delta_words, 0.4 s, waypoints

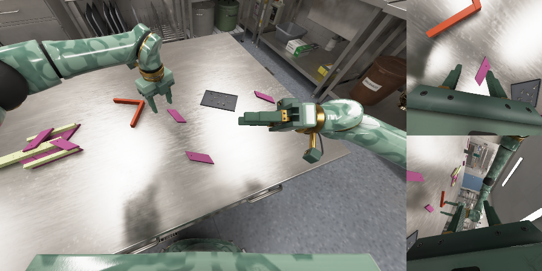R 98 273 229, -100 0 0, 0 -87 -50, 42. L -151 411 413, -1 100 -1, 70 1 72, 56. Base. Head 0 56. Camera 480, 0 83 56, 100 0 0

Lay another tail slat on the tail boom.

R right 0 tipaway 0 L right 39 down 8 away 11 cw 9
